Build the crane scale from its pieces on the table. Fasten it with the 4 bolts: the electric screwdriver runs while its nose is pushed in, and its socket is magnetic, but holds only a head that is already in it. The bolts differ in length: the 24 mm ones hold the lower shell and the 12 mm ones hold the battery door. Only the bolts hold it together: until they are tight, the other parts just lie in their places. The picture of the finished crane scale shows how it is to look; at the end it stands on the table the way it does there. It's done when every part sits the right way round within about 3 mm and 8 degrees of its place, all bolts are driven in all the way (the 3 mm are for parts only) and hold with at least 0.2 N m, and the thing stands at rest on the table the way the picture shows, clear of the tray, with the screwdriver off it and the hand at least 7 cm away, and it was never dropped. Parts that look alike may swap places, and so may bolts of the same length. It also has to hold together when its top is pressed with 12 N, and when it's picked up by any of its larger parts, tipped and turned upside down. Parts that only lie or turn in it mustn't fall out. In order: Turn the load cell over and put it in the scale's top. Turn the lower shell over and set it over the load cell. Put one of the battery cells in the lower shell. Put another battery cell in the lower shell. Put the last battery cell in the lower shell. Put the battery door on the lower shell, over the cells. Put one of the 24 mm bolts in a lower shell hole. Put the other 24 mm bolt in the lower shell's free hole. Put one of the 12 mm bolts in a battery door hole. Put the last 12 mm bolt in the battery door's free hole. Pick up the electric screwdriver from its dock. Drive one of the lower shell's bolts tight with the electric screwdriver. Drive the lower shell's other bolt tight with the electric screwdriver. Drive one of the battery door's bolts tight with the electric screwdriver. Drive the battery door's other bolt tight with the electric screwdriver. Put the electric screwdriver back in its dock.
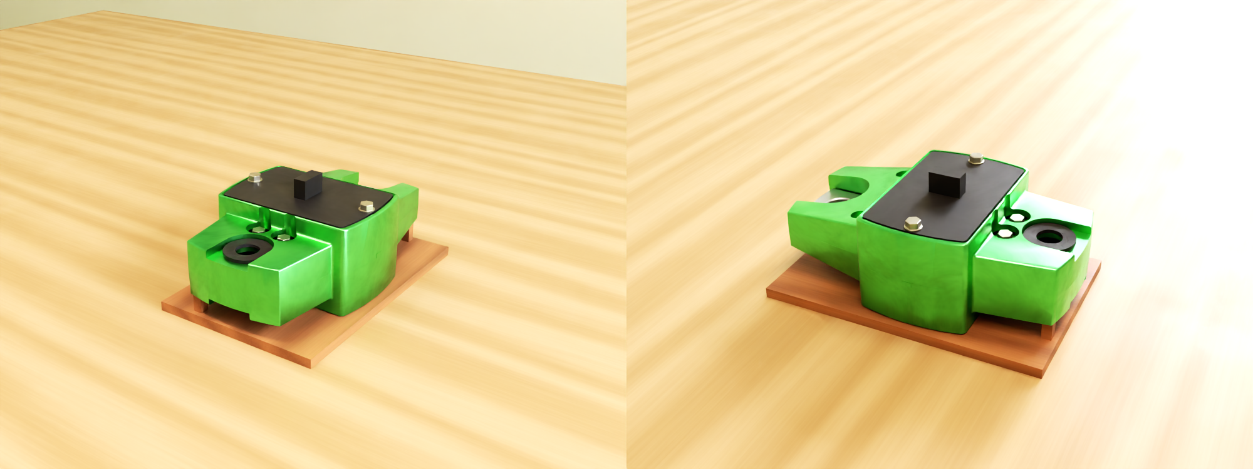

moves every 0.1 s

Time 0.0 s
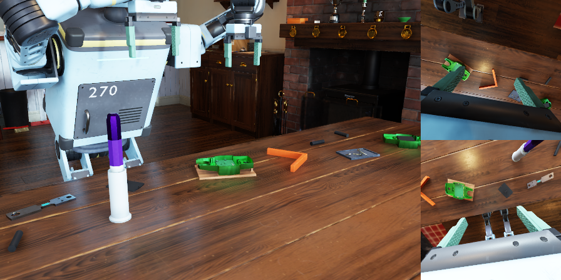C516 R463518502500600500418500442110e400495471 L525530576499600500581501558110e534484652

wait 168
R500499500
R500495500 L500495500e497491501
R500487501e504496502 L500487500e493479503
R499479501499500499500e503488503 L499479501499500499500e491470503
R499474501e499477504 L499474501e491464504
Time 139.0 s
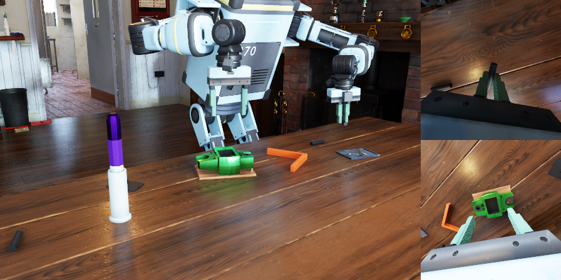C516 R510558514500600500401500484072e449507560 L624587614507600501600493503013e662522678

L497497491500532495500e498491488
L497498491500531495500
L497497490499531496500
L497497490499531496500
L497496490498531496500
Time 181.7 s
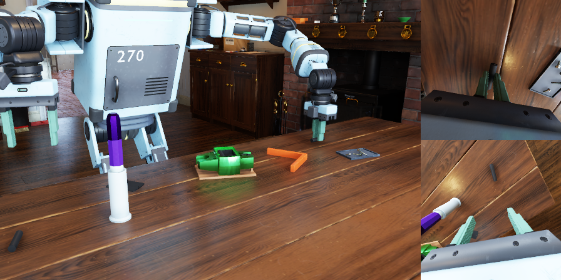C516 R407558443500600500401500485072e346507489 L594596588500600500551500414013e568504650

L493474494501504501500
L483477487503511501500
L473485479505518502500e504493483
L466492473506522502500
L463494471507524501500
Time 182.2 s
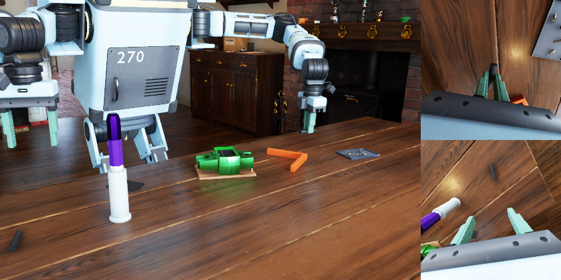C516 R407558443500600500401500485072e346508489 L581587578499600508523508403013e569500645

L462494470507525500500
L462495469507526500500e500497458
L462496469507526500500
L462497469507525499500
L462499470507525498500
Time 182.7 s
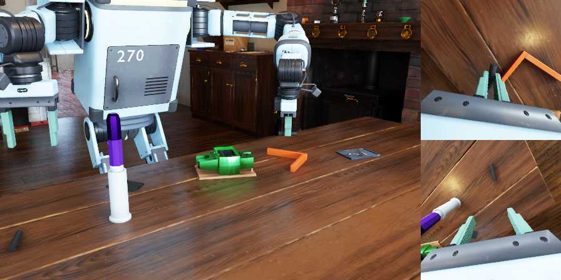C516 R407558443500600500401500485072e346507489 L560585562507598520476521405013e569500623

L464496469506525497500e490497452
L464495469506526497500
L465494470506526496500
L465493470505525495500
L463494469504525495500e476496454
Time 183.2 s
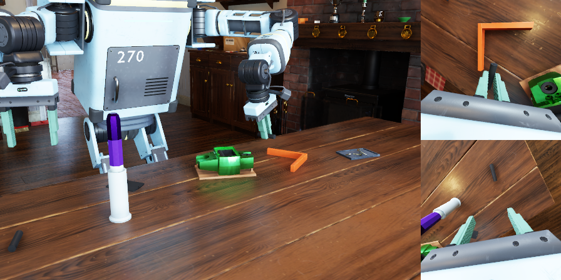C516 R407558443500600500401500485072e346507489 L540582545526594523437534430013e560499597

L463495468504525495500
L463495466504525494500
L464495465503525494500
L464494465502525494500e465496463
L468495469501523494500
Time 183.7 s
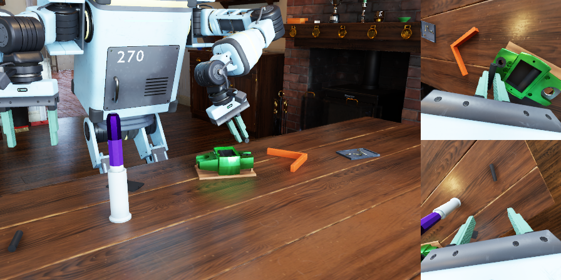C516 R407558443500600500401500485072e346507489 L520579527545589512417546468013e543497574

L474496476500518495500
L482497484500512497500
L490498490500507498500
L496499495500504499500
hold
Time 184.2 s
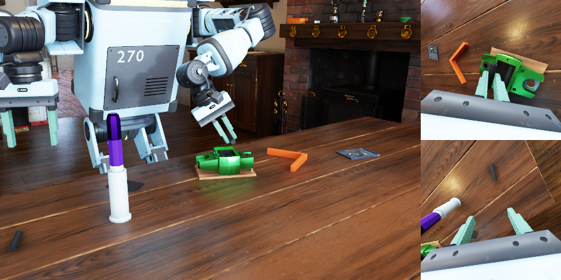C516 R407558443500600500401500485072e346507489 L513578520550586504415550483013e535496567

hold
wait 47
L500501500
L500505500499500500500
L500510499498500500500
L500514499497500499500
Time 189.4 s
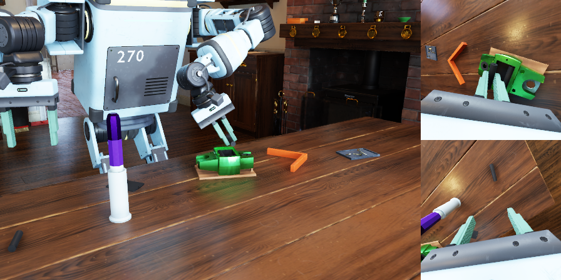C516 R407558443500600500401500485072e346507489 L513580520550587503415550482013e535498567

L500515499496500499500
L500513499
L501509500
L500506501502500501500
L500504502503500501500
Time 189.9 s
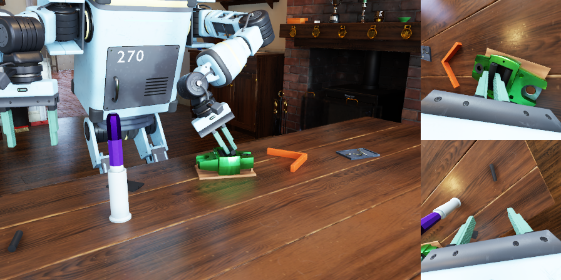C516 R407558443500600500401500485072e346507489 L513586520550586501415550481013e534502567

L500502502504500501500
L500502502505500501500
L500503500505500501500
L500503500504500500500
L500502500502500500500
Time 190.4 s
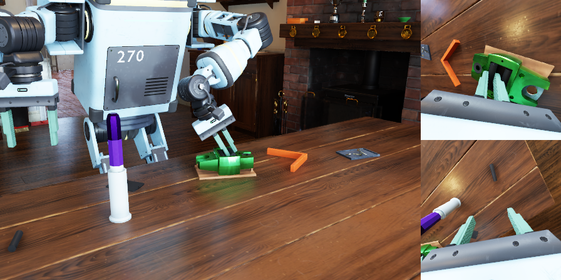C516 R407558443500600500401500485072e346507489 L513588521549587508415550485013e532503566

hold
L500500500
hold
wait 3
L500500500501500500514
L500500500501500500506
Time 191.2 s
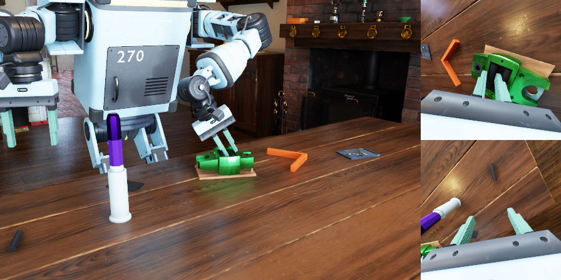C516 R407558443500600500401500485072e346507489 L514588521549587509415550486025e532503566

hold
hold
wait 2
L500499500
L499494500
L497487500499500501500e502489500
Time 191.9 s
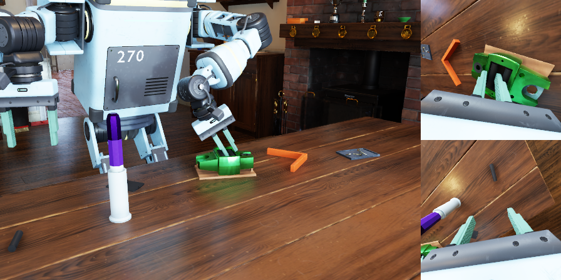C516 R407558443500600500401500485072e346507489 L513588521549587509414550486019e532503566

L496485502498500507500
L495486505498500514500
L495488508497500521500
L495488509496500525500
L495490508496500523500
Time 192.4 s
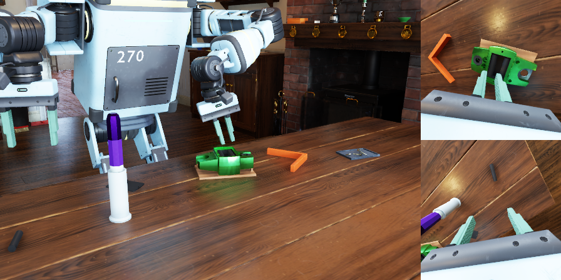C516 R407558443500600500401500485072e346507489 L510579524522597504404522484019e545499576

L495491505497500519500
L497493503498500514500
L498496502499500508500
L499499501499500504500
hold
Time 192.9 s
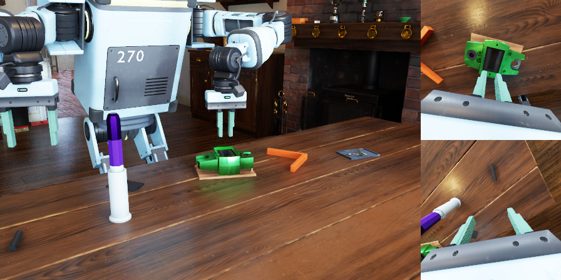C516 R407558443500600500401500485072e346507489 L509576525500600500401500484019e553500585

hold
hold
hold
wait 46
R500501500500503500460
R500504499500509500460
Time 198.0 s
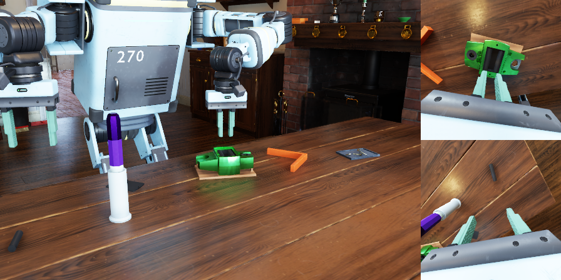C516 R407559443500600500401500488061e346507489 L509576525499600500401499484019e553500585

R499507497500516500462
R498510496500524500500
R498512496500529500500
R498512496500530500500
R498511496500530500500
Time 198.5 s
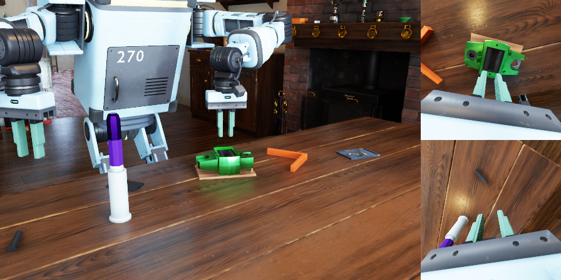C516 R406564441500600500407500536030e346509489 L509576525499600500401499484019e553500585

R497512496500530500500
R497513496500530500500
R498512495500530500500
R499512495500530500500
R499513496500530500500
